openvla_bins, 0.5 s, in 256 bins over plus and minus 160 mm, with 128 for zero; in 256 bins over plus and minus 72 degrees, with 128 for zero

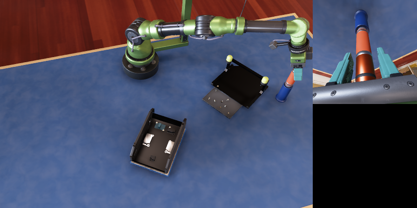R 555 -127 1192, 33 61 72, 29 -79 54, 52. Camera 1086, 0 -57 -82

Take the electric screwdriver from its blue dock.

127 129 131 128 128 128 33
